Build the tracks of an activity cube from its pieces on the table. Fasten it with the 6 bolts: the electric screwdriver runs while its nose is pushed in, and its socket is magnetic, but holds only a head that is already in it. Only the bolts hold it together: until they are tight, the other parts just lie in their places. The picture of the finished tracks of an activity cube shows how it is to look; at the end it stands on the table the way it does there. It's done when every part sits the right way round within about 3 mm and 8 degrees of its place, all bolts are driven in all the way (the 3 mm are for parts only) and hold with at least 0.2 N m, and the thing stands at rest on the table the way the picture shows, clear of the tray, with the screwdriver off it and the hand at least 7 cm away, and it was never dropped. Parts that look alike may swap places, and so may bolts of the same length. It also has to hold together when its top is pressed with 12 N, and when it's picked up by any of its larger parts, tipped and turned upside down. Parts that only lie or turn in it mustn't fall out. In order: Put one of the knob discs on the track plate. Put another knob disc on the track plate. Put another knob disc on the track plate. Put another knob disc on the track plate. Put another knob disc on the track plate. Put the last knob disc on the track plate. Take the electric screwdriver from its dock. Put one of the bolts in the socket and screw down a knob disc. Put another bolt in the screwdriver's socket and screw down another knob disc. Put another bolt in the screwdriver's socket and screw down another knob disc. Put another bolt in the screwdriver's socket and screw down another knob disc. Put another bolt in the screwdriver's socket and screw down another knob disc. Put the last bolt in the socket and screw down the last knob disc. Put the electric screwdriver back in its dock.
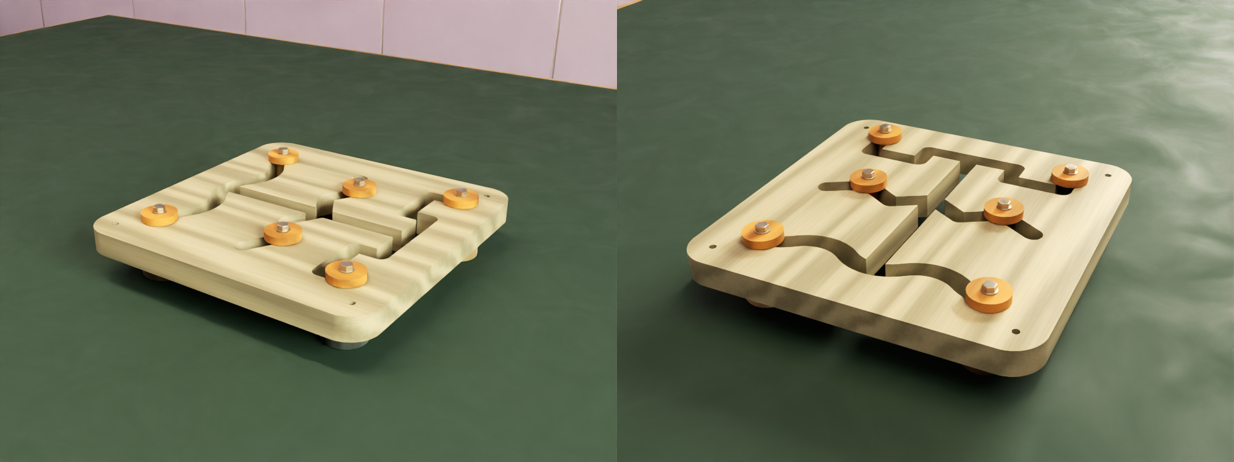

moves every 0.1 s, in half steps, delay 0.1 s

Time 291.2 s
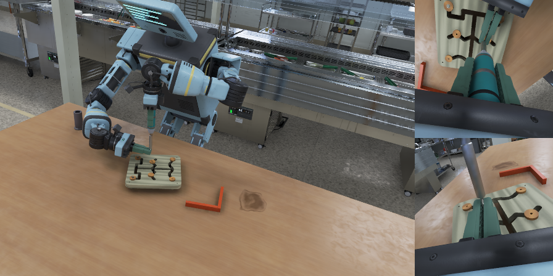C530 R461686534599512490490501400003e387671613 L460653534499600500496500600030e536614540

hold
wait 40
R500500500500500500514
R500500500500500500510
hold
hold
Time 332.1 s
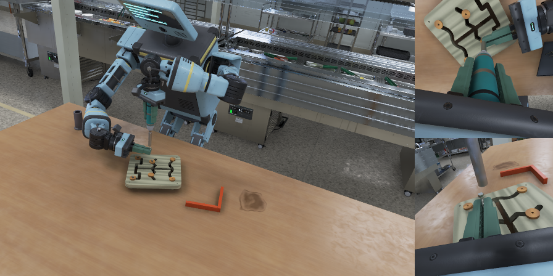C530 R461686535599512491490501400003e387670613 L460649532500600499418501558030e535611540

L500496500500474500500
L500498500500488500500
hold
L500498500
hold
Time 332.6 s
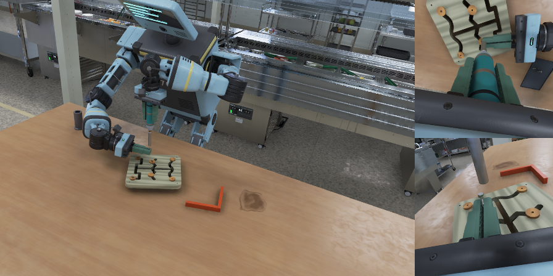C530 R461686535599512491491501400003e387669613 L460648532500600499410501543030e535610540

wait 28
L501502502
L502506506
L501510509
L499510510
R500498500 L500510507
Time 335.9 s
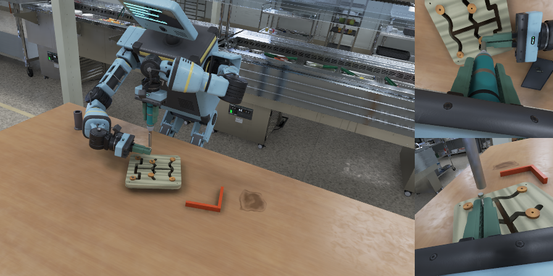C530 R461686535599512491491501400003e387669613 L460650534500600499410501543030e535611540

L501508504
L502506503
L503506501
hold
L500504500500504500500
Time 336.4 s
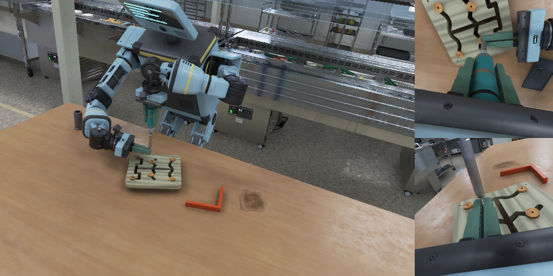C530 R461686535599512491490501400003e387669613 L460652534500600499410500543030e536612540

L500504500500520500500
L501504502500540500500
L501504502500556500500e503502501
Re498502501 L501504502502566499500
L501502502502570499500e500504500
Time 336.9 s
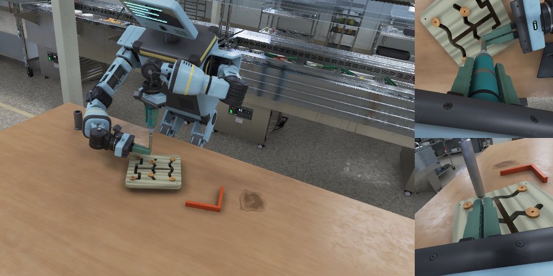C530 R461686535599513491491500400003e387668613 L460652534499600499434500575030e536613540

Re494510502 L499506503502572499500
L498496501500572500500e500498500
L501506502502572499500
L500494500500572500500
L501504502502568499500
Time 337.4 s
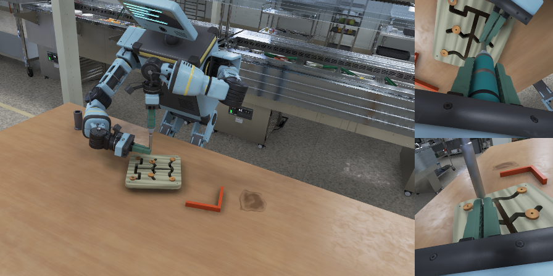C530 R461686535599512491491501400003e387669613 L460653535499600500495500600030e536615540

L500502500500556500500
L498502501500538500500
hold
L500500500500496500500e503494501
L500500500500478500500
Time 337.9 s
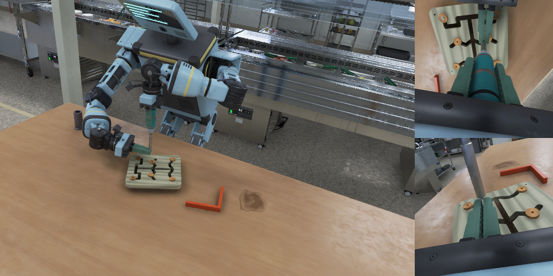C530 R461686535599512491491501400002e387669613 L460653535499600500523500597030e536615539

L500500500500462500500
L500500500500462500500
L500500500500472500500
L500500500500484500500
hold
